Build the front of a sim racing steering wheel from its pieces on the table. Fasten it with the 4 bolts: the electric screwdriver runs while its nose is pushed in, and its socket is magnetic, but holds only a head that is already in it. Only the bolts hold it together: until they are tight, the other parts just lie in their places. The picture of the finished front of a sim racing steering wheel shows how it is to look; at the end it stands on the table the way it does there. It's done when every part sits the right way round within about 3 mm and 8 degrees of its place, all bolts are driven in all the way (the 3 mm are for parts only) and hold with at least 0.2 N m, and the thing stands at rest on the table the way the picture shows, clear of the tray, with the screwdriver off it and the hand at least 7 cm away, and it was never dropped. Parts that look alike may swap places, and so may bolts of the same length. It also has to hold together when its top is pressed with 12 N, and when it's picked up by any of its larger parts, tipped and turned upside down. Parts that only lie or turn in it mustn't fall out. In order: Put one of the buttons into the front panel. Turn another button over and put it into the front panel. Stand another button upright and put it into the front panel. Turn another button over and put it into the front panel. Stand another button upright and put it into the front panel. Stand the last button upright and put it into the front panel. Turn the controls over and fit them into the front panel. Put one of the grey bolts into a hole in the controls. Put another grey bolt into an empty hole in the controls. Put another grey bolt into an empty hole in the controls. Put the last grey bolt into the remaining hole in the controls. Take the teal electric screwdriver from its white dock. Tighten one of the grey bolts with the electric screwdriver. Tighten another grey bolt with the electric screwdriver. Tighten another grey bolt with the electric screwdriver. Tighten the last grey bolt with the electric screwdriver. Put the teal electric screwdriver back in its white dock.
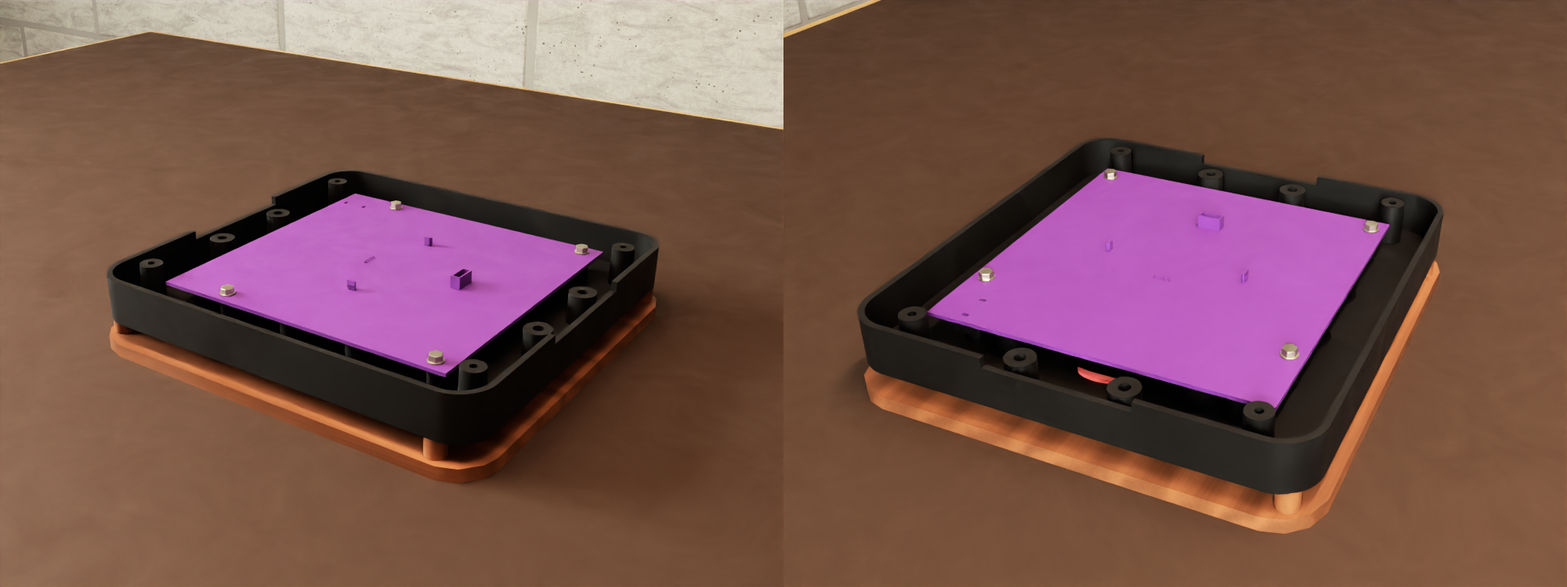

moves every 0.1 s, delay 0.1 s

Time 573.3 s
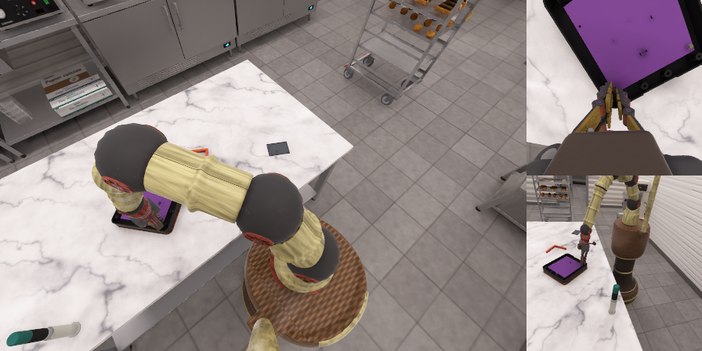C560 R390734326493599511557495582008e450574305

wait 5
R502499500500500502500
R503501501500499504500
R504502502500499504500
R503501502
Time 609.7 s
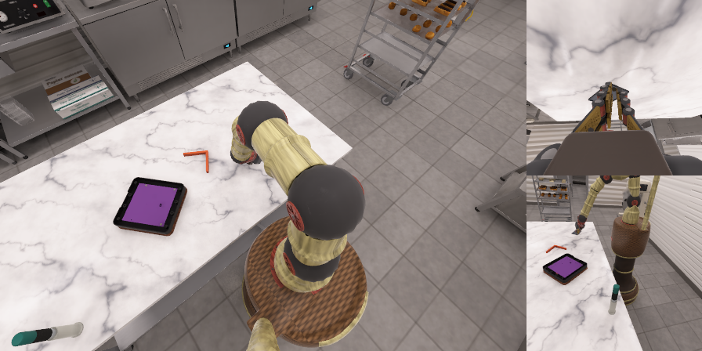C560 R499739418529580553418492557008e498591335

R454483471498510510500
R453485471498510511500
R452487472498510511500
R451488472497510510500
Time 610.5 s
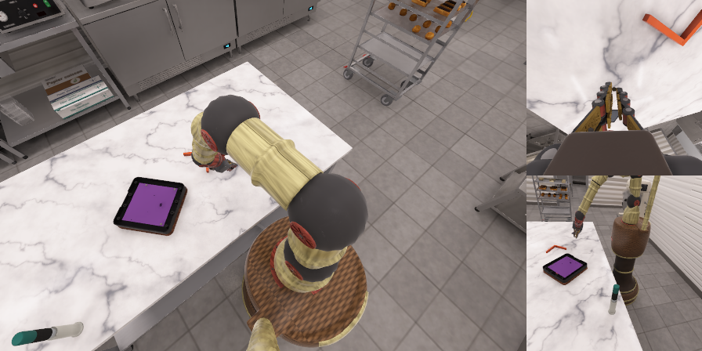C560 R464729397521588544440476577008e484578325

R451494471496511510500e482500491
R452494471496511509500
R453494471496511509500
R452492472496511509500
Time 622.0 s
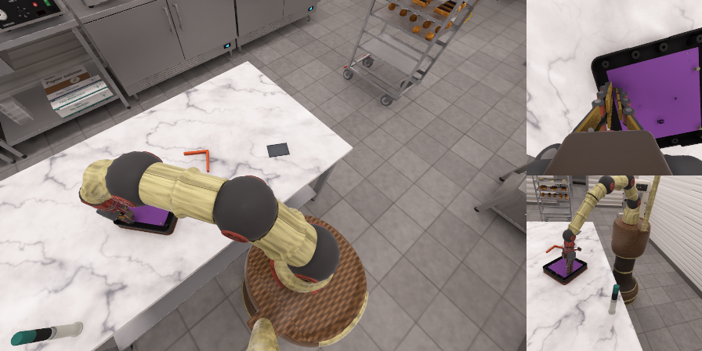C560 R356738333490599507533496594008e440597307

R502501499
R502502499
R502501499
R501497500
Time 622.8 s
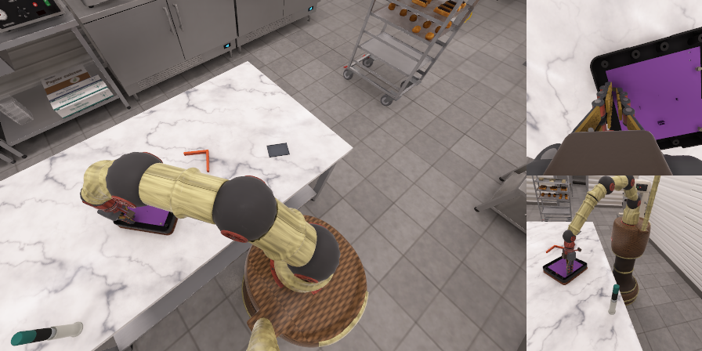C560 R356739333490599507533496594008e439597307

hold
hold
hold
R501499500
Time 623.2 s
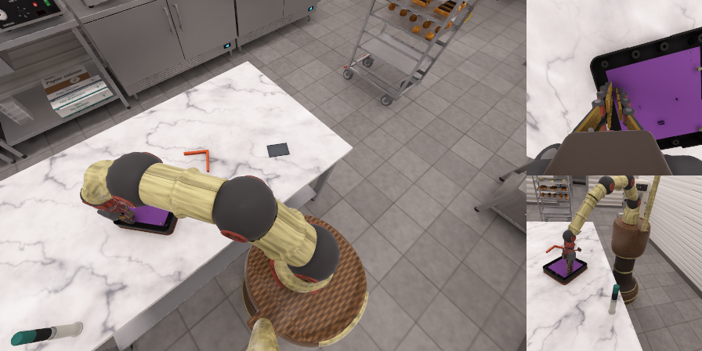C560 R356739333490599507533496594008e439597307

hold
R500499499
R500499499
R501499498
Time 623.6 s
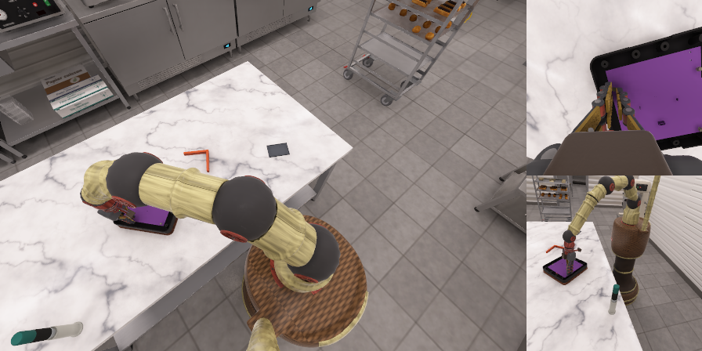C560 R356739333490599507533496594008e439598308

hold
R502498499
hold
R502499500
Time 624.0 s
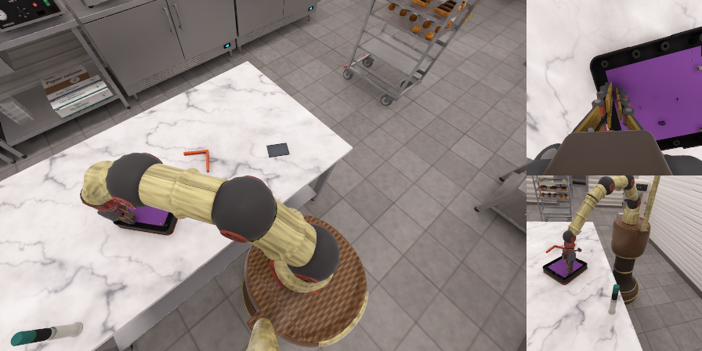C560 R356739332490599508533496594008e439598307

hold
R501499500
hold
hold
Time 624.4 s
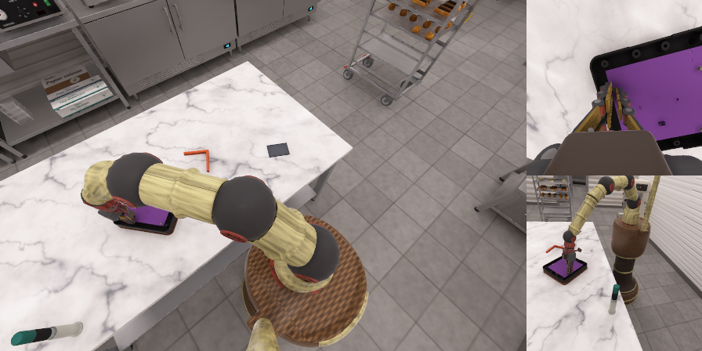C560 R356739333490599507533496594008e439598308

hold
hold
R501499499
hold
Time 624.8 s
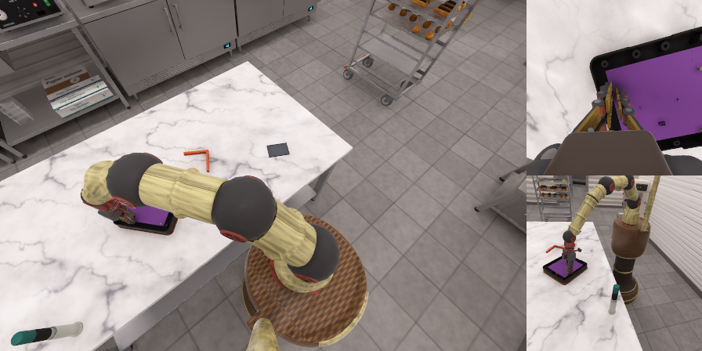C560 R356739333490599507533496594008e439598308

hold
hold
Re493502503
hold
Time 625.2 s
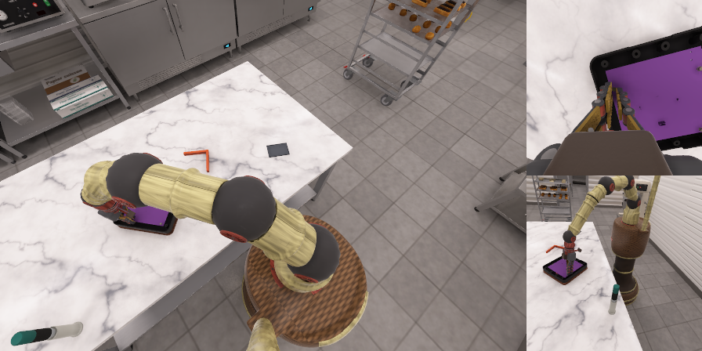C560 R356739333490599508533496594008e439598307

R501499500500500501507
hold
R501499499
hold
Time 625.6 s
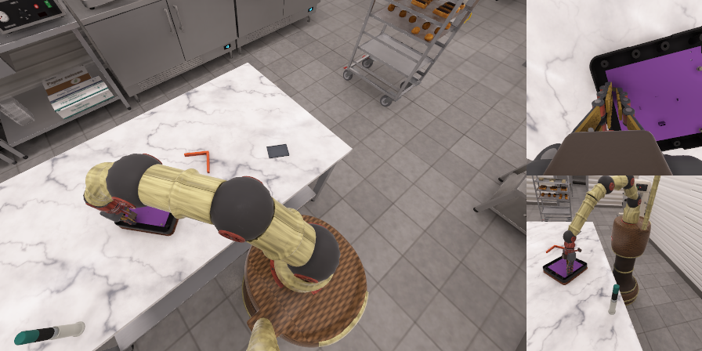C560 R356742333489599508533496594008e438599308

hold
hold
hold
hold
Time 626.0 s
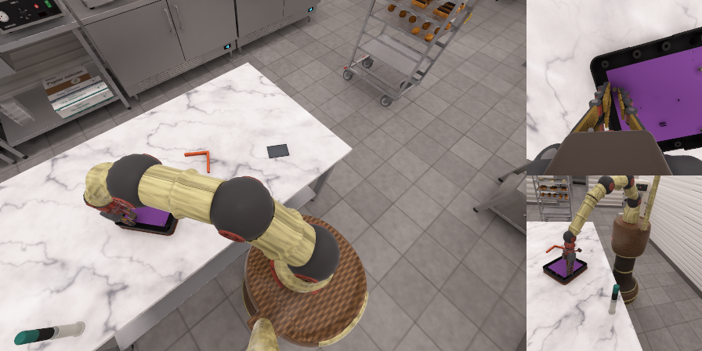C560 R356742333489599508533496594015e438599308

hold
hold
hold
hold
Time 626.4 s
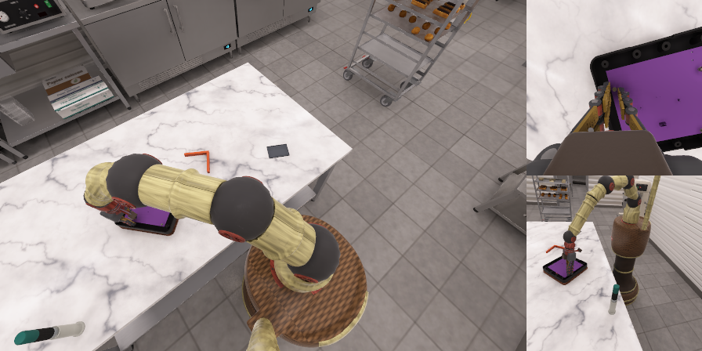C560 R356742333489599508533496594015e438599308

hold
hold
hold
hold
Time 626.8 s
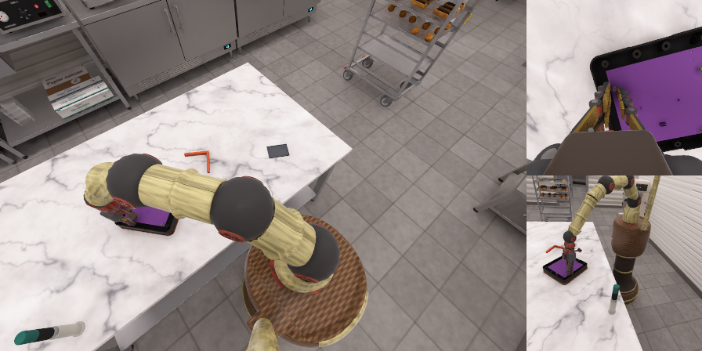C560 R356742333489599508533496594015e438599308

hold
hold
hold
hold
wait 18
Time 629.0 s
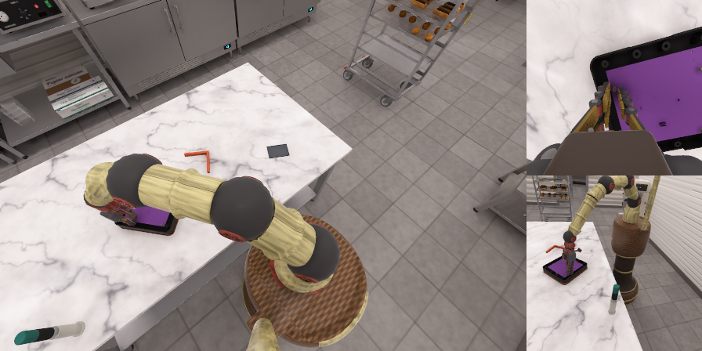C560 R356742333489599508533496594015e438599308

hold
hold
hold
hold
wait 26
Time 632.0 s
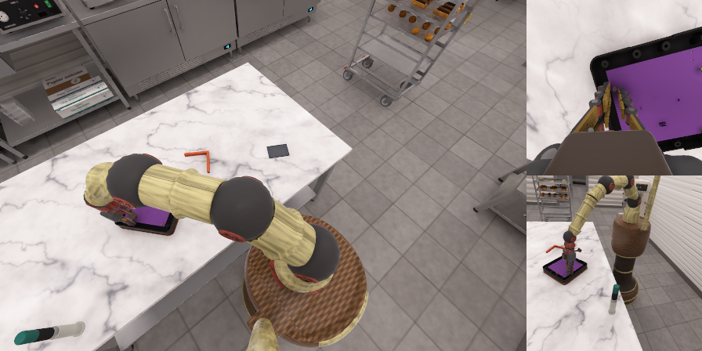C560 R356742333489599508533496594015e438599308

hold
hold
hold
hold
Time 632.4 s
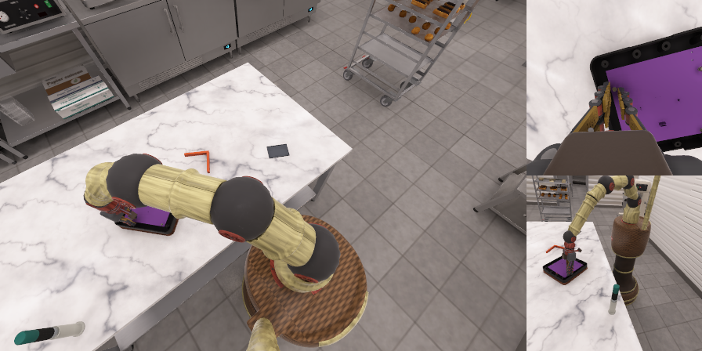C560 R356742333489599508533496594015e438599308

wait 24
R501497500500500500540
R501493499499500500540
R501487497499498500540
R500477492498494502540
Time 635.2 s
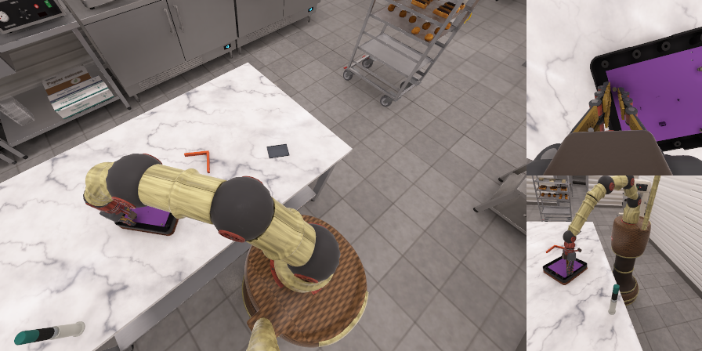C560 R356742332490599507533497594015e438599308

R499469484497490503540
R498463475495486504535
R497463467494483505500
R496465463494482506500
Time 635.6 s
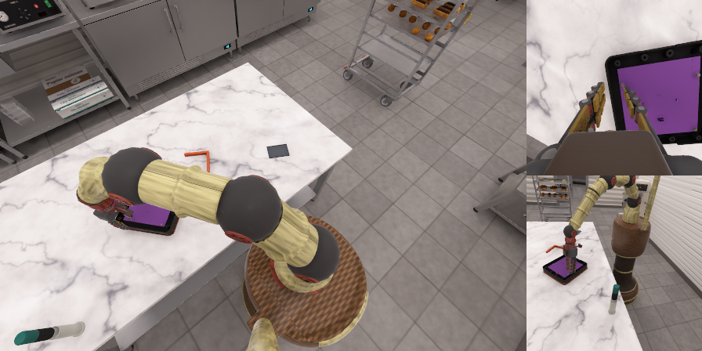C560 R355731327486599502521501598044e442591306

R496467462494482506500
R496471460494482507500
R495475458494482507500
R495477457494482508500
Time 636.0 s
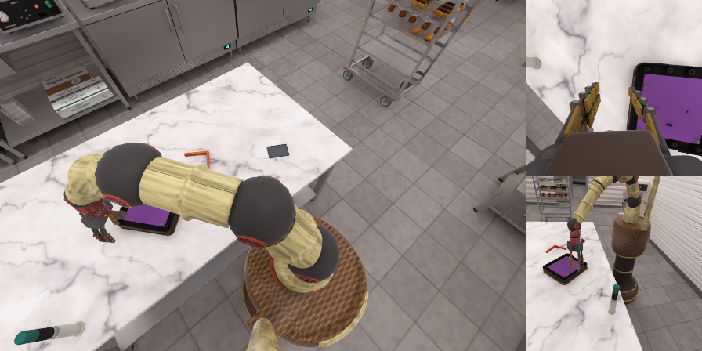C560 R353719312478597490496509599061e446582302

R495477457494482509500
R494477458494482510500
R493479458495483510500
R493480456496483510500
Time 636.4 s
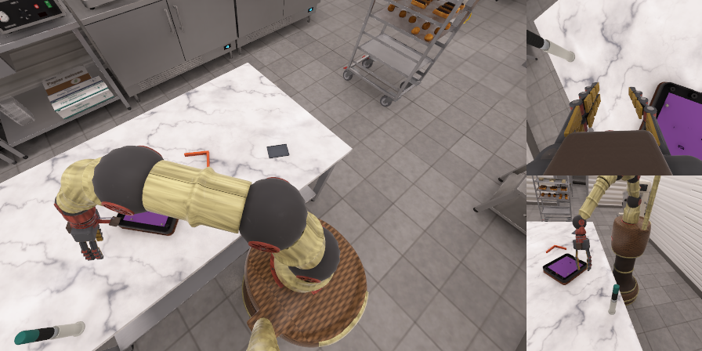C560 R350710295471593477470514594060e450578297

R495482453496483511500
R495484452496483512500
R495488451496484512500
R493489452496484513500
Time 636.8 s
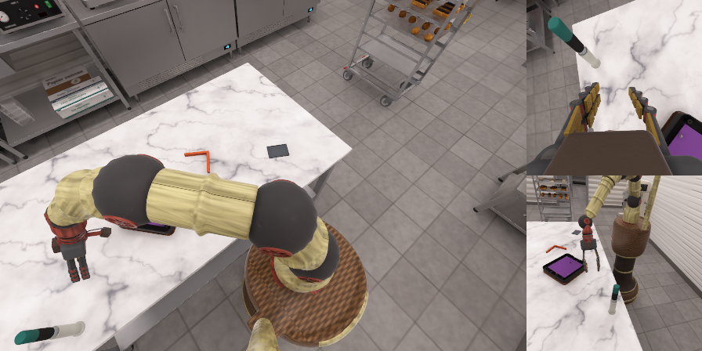C560 R347704279465588467450513586060e453577292

R490490452496484513500
R488492452497485514500
R487496453497486514500
R487501457498488513500
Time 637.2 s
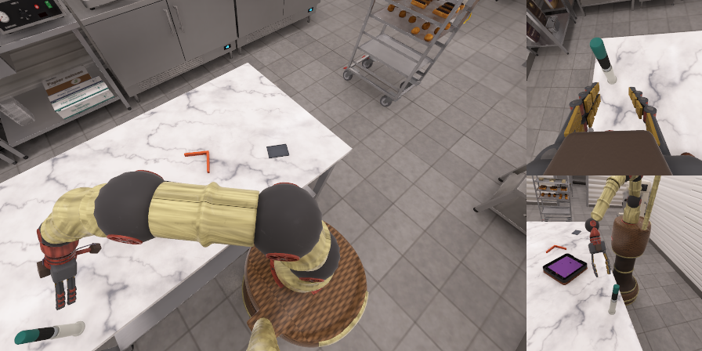C560 R342701258459578454429504570060e453580286

R487505464498491510500
R490506475498494506500
R494505486499497504500
R498501495
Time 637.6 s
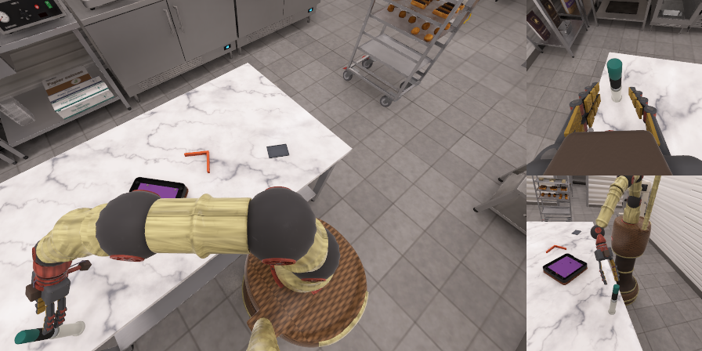C560 R336703243456572446420496560060e450588282

hold
hold
hold
hold
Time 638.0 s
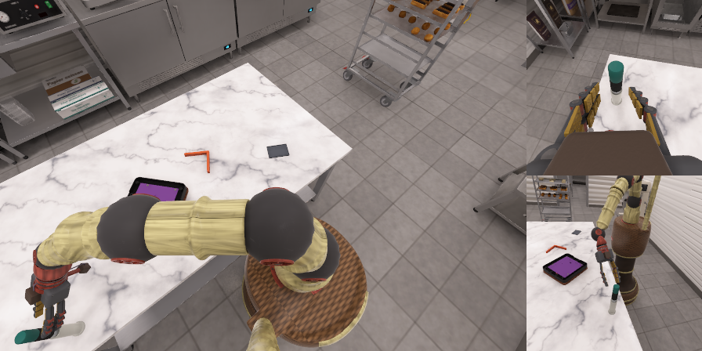C560 R335703242454570446420494559060e450589281

hold
hold
hold
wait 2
R500500498
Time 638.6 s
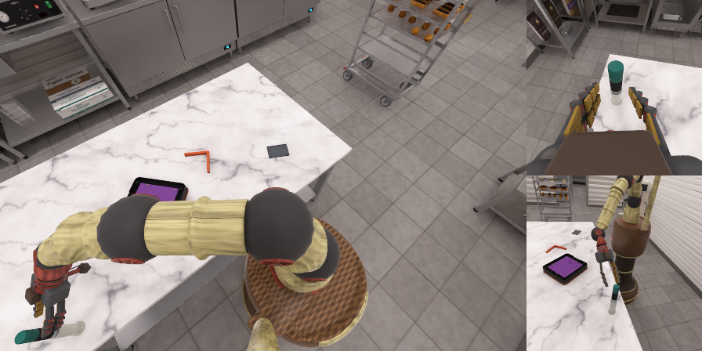C560 R335703242454570446420494559060e450589281

R498504497
R495510494
R492514491
R492515490500500500500
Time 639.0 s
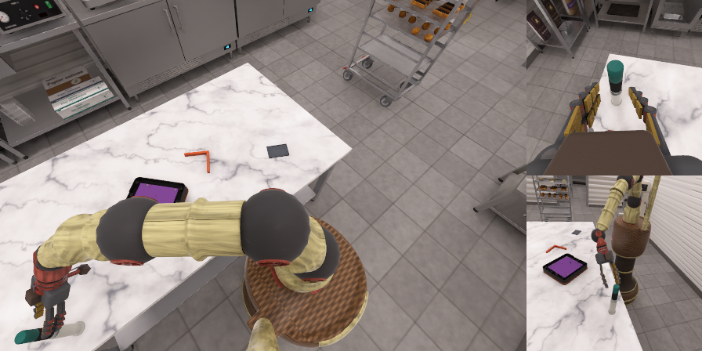C560 R334706241455570445420494559060e448591281

R493511492
R497505495
R500500498
hold
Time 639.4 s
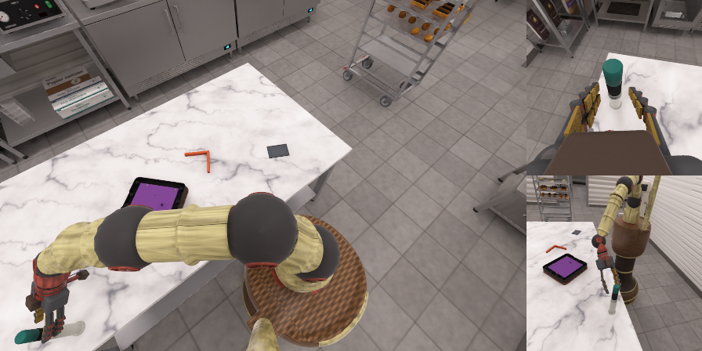C560 R331711238455571445420495559060e445596279

hold
hold
hold
hold
hold
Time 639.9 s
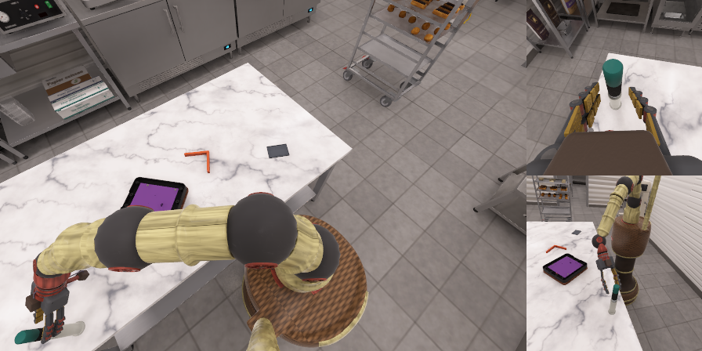C560 R331712238455571445420494559060e445597279

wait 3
R501499499
R499501497
R497505495
R495509492
R494511490
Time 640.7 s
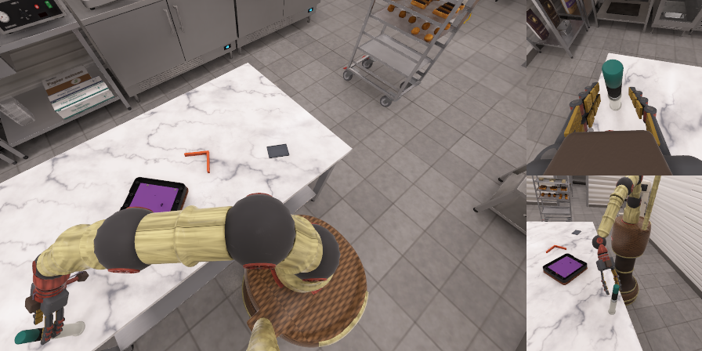C560 R330713237455571445420494559060e444598279

R494512488500500500460
R495510490
R496505493
R499501498
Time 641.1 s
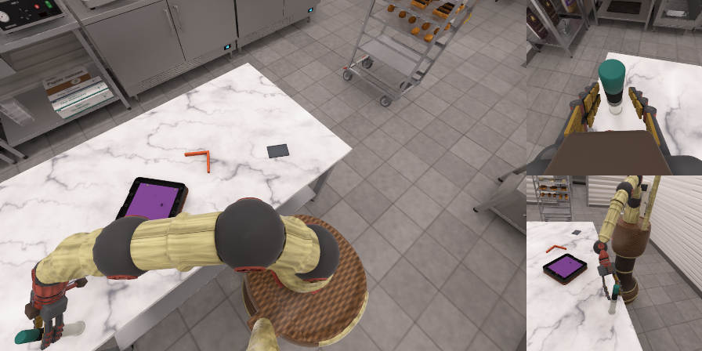C560 R327718233455571445420495559060e441603277

hold
hold
hold
R501498499
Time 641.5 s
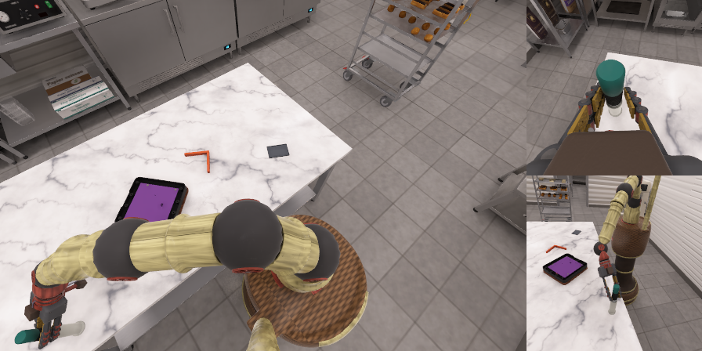C560 R326719232455571445420495559036e440604276

hold
hold
hold
hold
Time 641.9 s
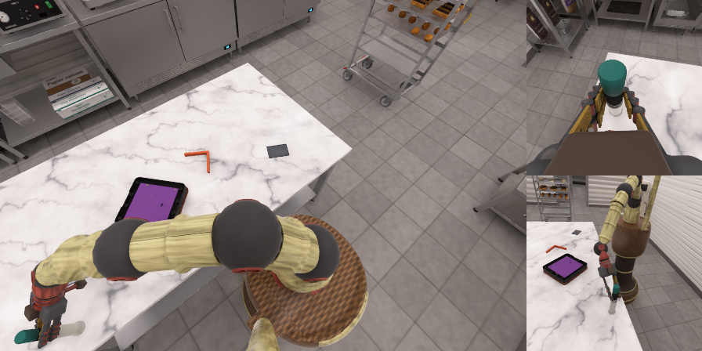C560 R326719232455571445420495559034e440605276

hold
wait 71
R501495500
R501490501
R501479501
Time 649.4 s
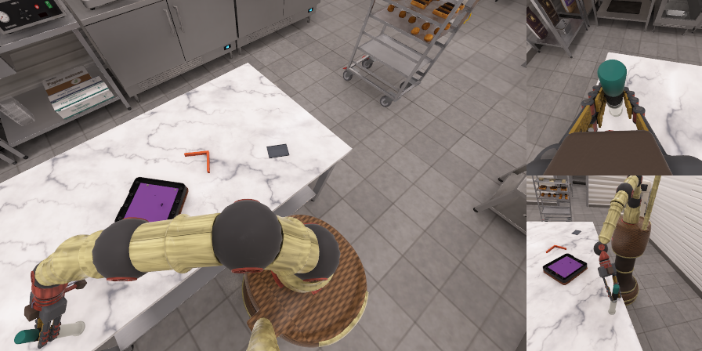C560 R326719232455571445420495559034e440604276

R501467501
R502460500
R502457500
R502456500
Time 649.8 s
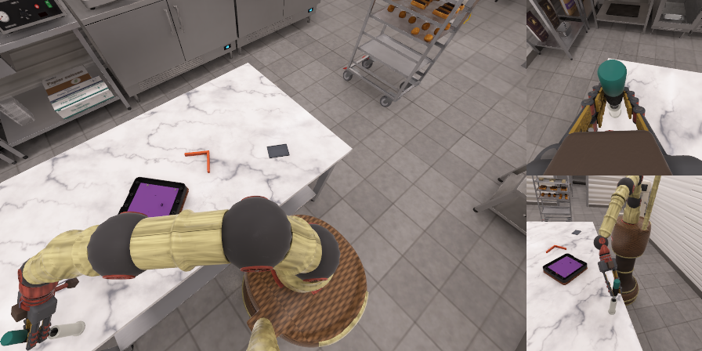C560 R326709232455571446420494560034e443597276

R501455501
R502456506500501500500
R504459513500502500500
R508465526500503499500
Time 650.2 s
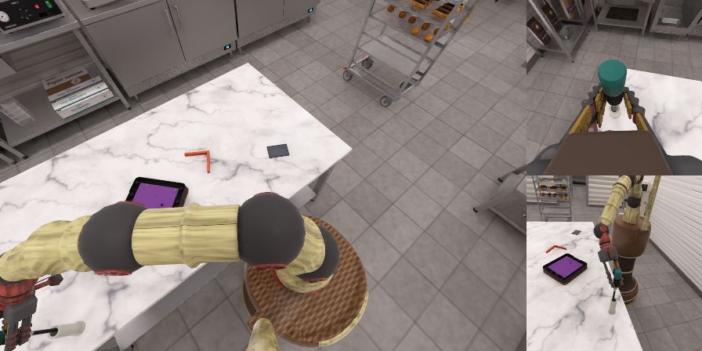C560 R326693233455571446420494560034e447586277

R511470539501505499500
R512478550501507499500
R512485555501507499500
R513492557501507499500
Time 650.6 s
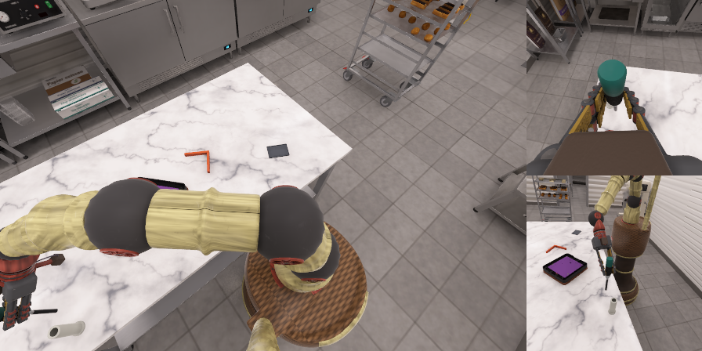C560 R330681250451572450425495566034e454577282

R513495556501508500500
R514499555501508500500
R515501556501508499500
R515504557500508499500
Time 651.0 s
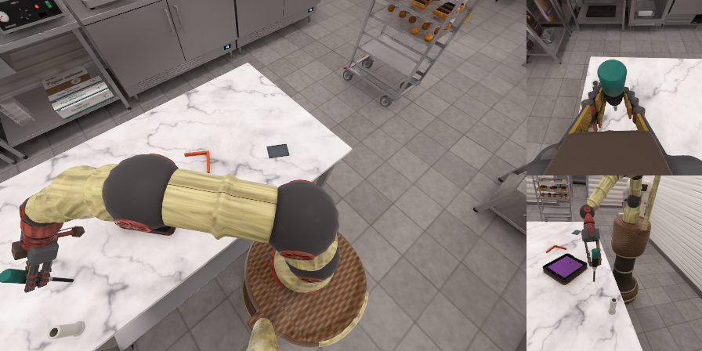C560 R335680272447572456432494573034e459573290

R515508557500508500500
R515511556500508500500
R515510555501507500500
R515509554501508500500
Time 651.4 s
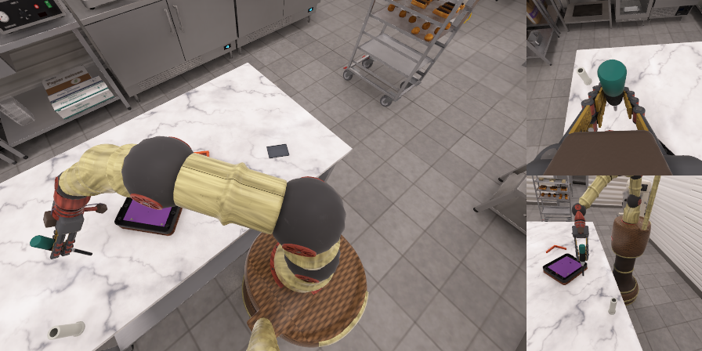C560 R340684295443572462441495580034e463573298

R516510554500508501500
R516513554500508501500
R514517554500508501500
R512520552500508501500
